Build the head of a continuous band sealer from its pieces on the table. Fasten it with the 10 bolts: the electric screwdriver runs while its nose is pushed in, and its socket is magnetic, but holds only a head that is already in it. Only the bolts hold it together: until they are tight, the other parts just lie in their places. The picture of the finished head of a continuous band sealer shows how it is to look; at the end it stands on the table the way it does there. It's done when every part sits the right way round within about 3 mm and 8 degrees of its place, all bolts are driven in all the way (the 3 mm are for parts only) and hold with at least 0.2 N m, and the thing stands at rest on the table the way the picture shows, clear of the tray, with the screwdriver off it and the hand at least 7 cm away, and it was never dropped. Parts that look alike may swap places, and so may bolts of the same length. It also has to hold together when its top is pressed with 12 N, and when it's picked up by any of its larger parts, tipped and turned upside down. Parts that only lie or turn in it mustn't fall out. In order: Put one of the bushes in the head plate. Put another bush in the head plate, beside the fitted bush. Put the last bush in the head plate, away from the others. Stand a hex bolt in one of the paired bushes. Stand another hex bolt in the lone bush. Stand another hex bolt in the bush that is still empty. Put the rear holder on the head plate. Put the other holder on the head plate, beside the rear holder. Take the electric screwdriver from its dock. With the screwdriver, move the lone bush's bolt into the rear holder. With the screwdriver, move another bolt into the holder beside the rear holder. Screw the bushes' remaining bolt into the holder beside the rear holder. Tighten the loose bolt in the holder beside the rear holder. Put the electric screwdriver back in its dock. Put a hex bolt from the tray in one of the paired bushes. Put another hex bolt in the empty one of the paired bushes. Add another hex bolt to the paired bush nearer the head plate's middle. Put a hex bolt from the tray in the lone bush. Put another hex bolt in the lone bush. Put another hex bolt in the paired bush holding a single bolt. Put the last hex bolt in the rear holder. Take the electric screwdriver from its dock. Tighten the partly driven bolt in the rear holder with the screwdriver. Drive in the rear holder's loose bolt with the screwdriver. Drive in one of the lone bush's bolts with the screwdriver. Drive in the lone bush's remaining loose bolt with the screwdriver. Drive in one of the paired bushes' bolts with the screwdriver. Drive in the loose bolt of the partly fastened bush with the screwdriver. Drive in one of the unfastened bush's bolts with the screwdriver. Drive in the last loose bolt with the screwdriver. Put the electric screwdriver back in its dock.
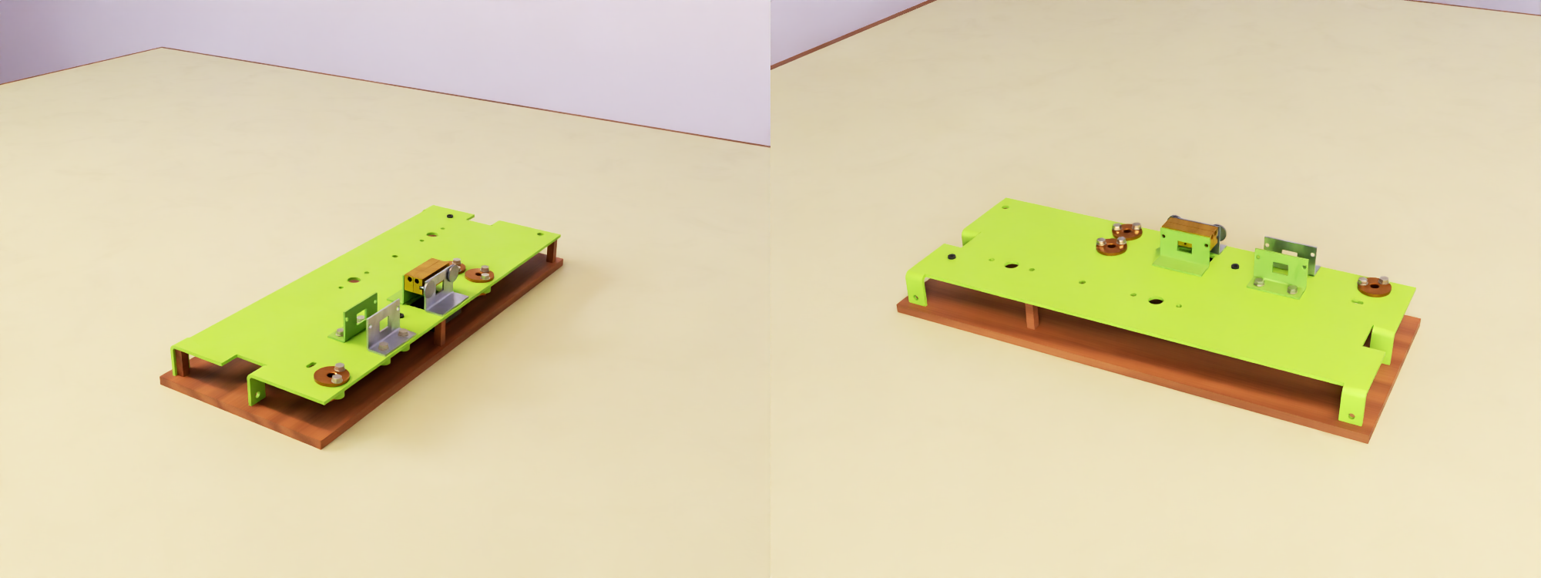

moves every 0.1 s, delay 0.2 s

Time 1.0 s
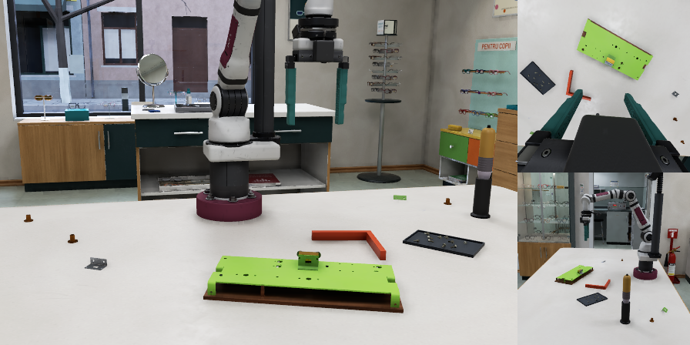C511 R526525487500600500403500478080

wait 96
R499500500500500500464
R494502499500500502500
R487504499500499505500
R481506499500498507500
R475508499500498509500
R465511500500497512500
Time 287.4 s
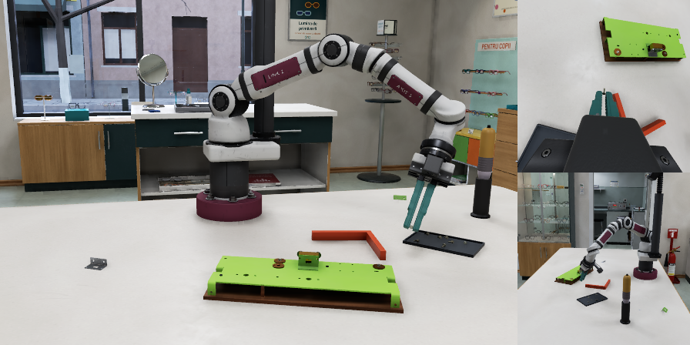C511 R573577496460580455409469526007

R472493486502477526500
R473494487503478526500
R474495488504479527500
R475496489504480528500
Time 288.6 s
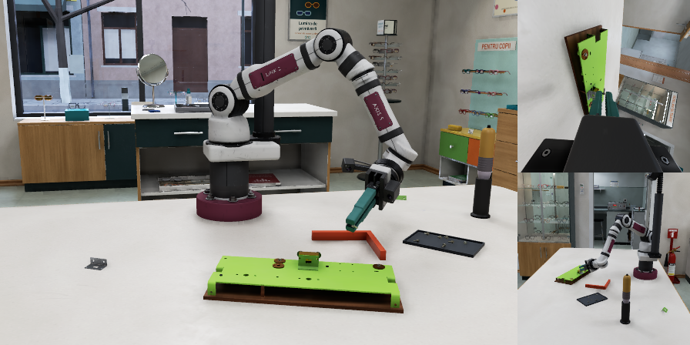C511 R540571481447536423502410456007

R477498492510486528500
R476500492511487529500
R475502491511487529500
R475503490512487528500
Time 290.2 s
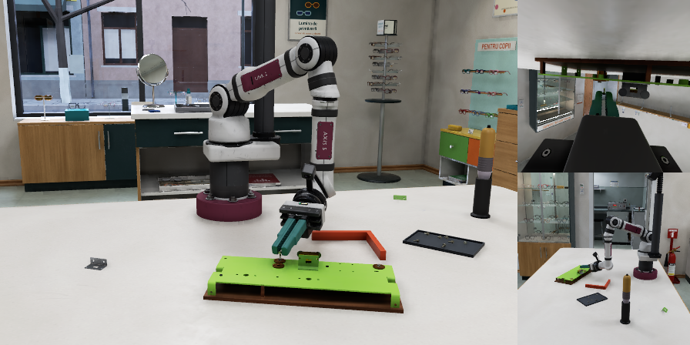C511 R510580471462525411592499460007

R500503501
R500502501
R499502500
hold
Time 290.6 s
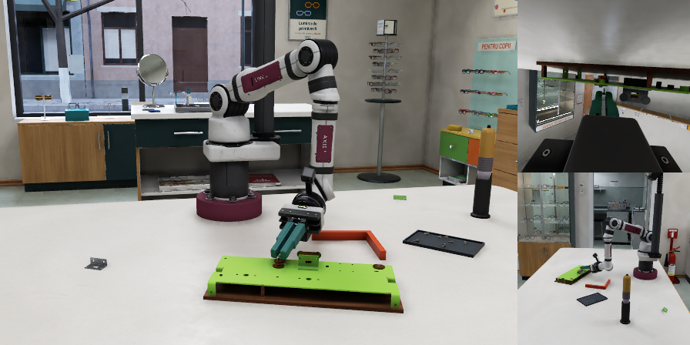C511 R510582471462525411592500460007

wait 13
R500501500
R500502500
R500502499
R500501499500499500500
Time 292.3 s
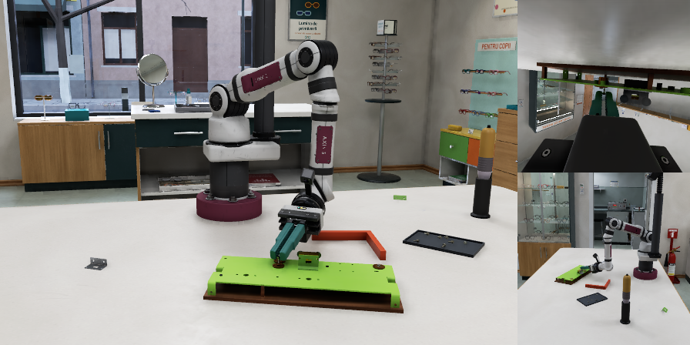C511 R510582471462525411592500460007

R500501500
R500501500
R500502500
hold
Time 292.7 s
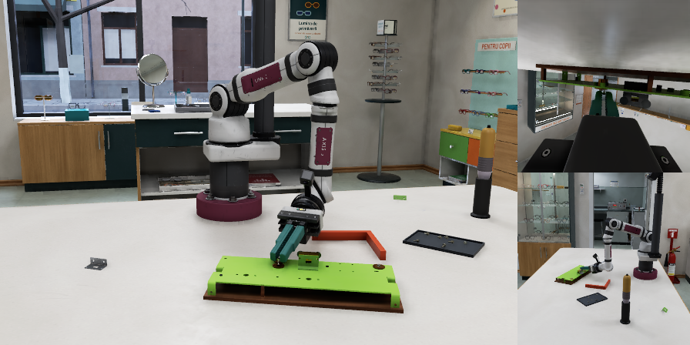C511 R510583471462525411592500461007

R500501500
R500502500
hold
R500502500
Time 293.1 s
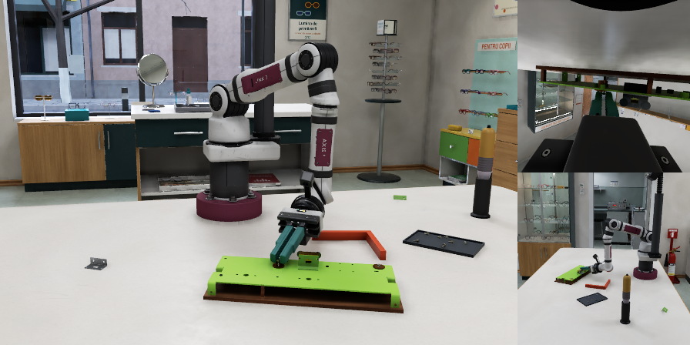C511 R510583471462525411592500461007

R500503501
hold
R499501500
hold
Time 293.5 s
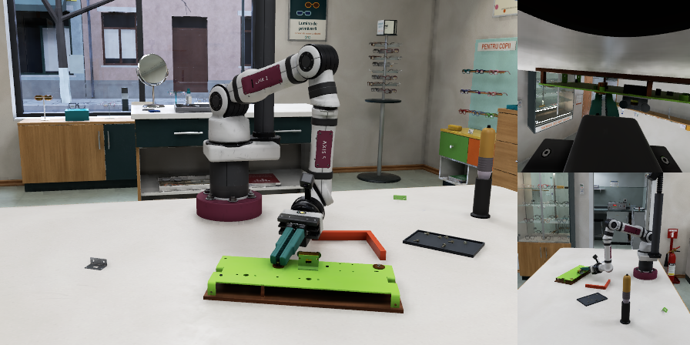C511 R510585471462525411592500461007

hold
hold
hold
hold
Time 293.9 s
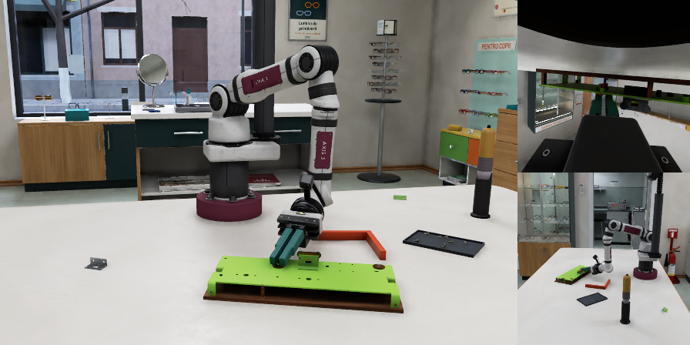C511 R509585471462525411592500461007

hold
R500500500500500500515
R500500500500500500505
hold
R500499500
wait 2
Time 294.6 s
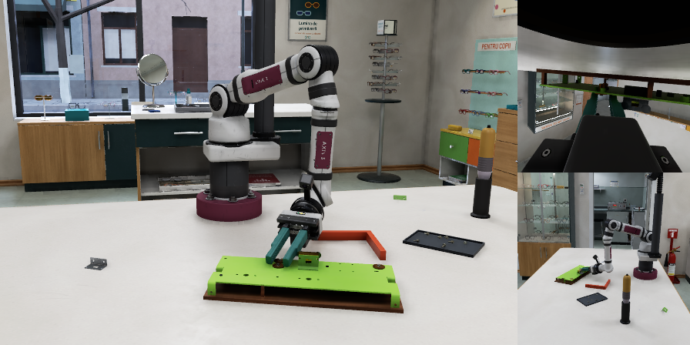C511 R509585471462525411592500461021

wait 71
R500499500
R500497500
R501496500
R501493500
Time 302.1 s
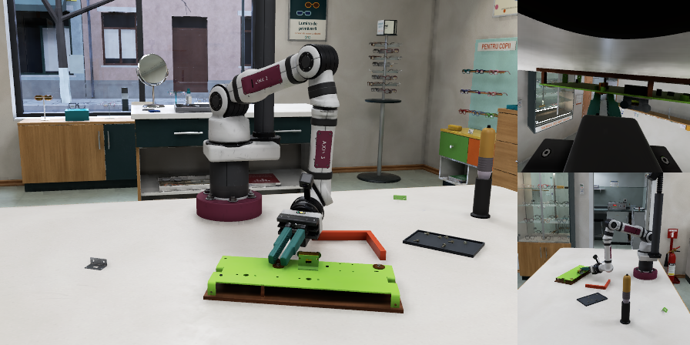C511 R509584471462525411592500461012

R501490500
R503484500
R508480502500500501500
R521480508500499501500
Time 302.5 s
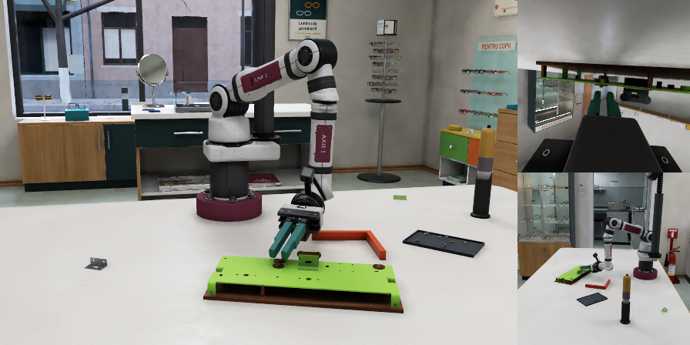C511 R510580471462525411592500461012

R536483516499498502500
R545488522499497501500
R547493526500497500540
R547495528501498499540
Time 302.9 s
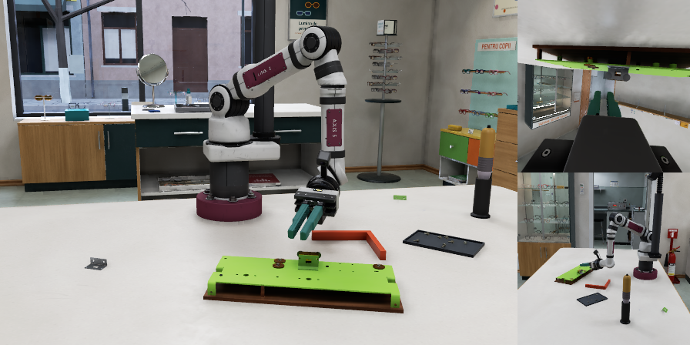C511 R523573477464524410593501464012

R547496529501498499540
R545497530502498498540
R544498532502498497538
R543498534503499496500
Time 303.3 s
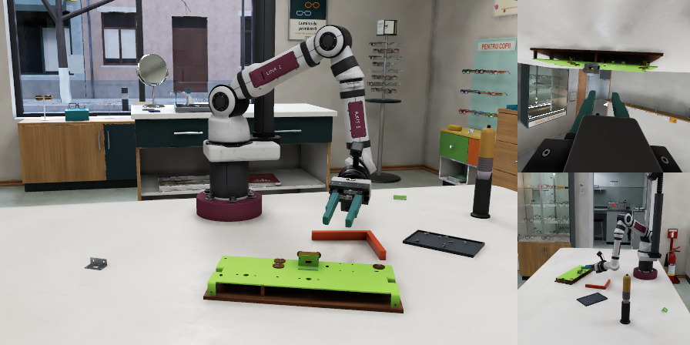C511 R540571487467526409594501466038

R541499536504499495500
R539500538505499494500
R538501540506499494500
R535501542507499493500
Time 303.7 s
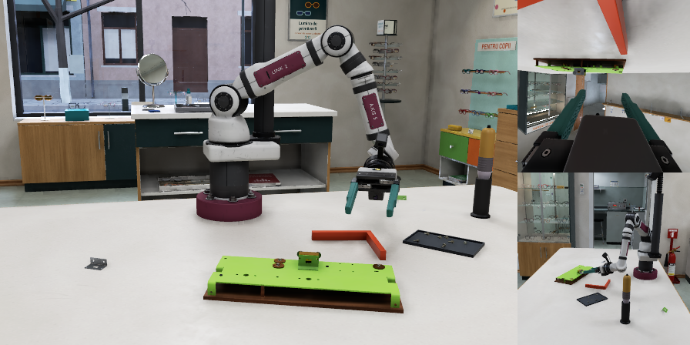C511 R559570504470533410594496467069

R533501543508499493500
R531502543509499493500
R531503543510499494500
R530504545511499494500
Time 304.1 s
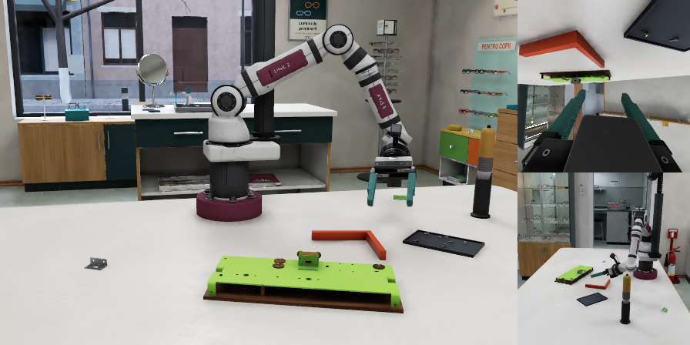C511 R571570519474543413594491468069

R528504546511499494500
R527503547512499494500
R526503548513499494500
R526503550514499495500
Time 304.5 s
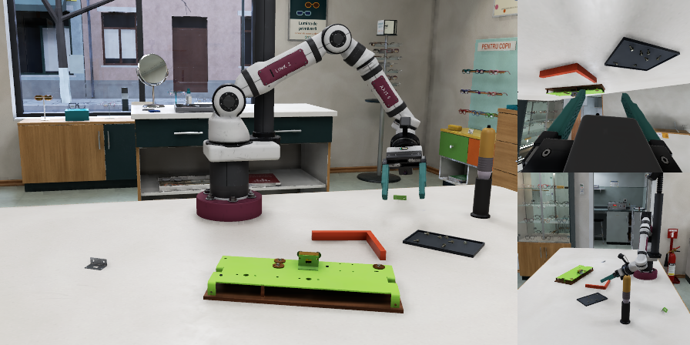C511 R585572541480559421594488467069

R525503550514498496500
R522503550514497496500
R519503550514497496500
R516503551515497497500
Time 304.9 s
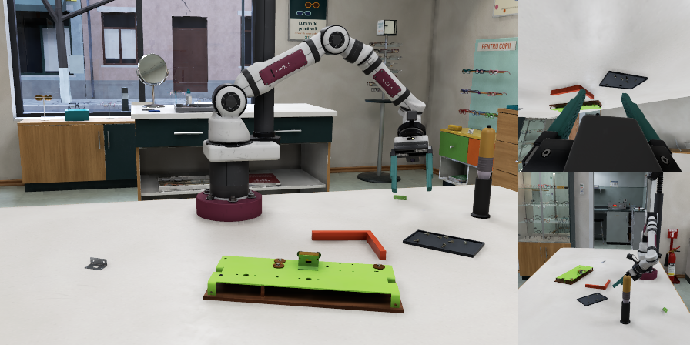C511 R594572561486573433594488468069

R515504551515497497500
R514504552515497498500
R512504553515496499500
R509504554516495499500
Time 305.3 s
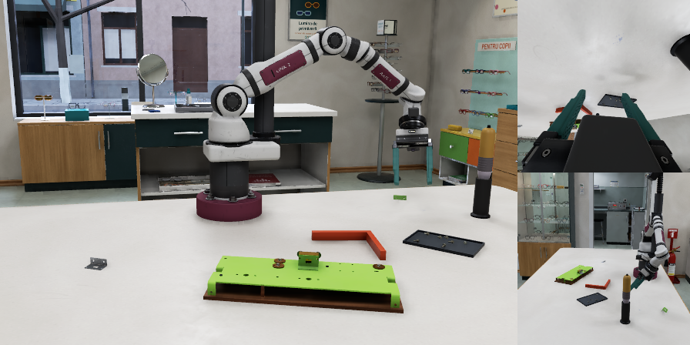C511 R601574583492586449595491469069

R507504554516495499500
R505504553515495499500
R503504553515495500500
R501506545513496501500
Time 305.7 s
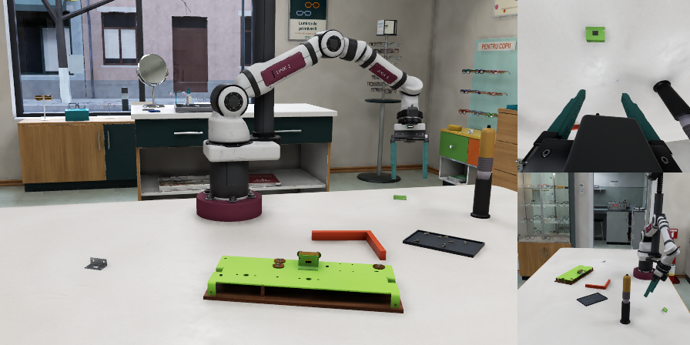C511 R604575605496594467597496475069

R500508534510497501500
R500510521507498500500
R500512511
R500510505502500500500
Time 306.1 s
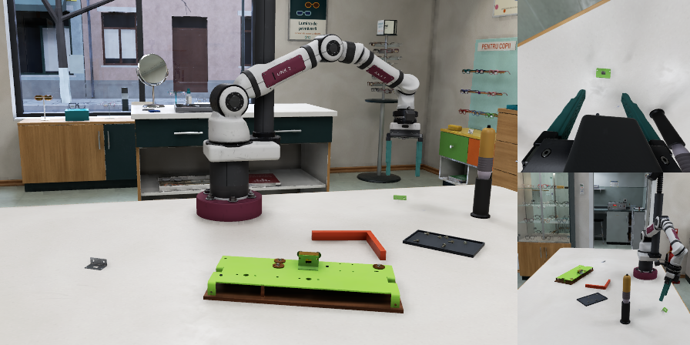C511 R604578620496598480598500479069

R501507503
R501504502
hold
hold
